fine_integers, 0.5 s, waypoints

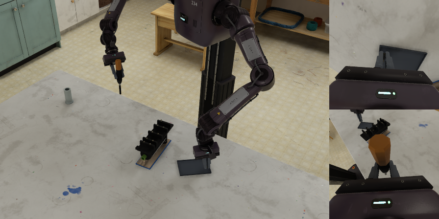R 408 -218 238, 20 73 -65, 97 -26 0, 28. L 347 401 36, -10 5 -99, 87 -48 -11, 6. Base. Camera 1302 1258 1332, -50 -62 -61, -78 62 1
40808,-21849,23808,-19572,-15006,-9014,2771,34695,40075,3560,-26214,-15479,867,597,0,0,0

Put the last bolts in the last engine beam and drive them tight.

40667,-21896,23887,-19550,-14993,-9116,42,34856,32266,7560,-32204,-10251,-2979,339,-17,-34,-1
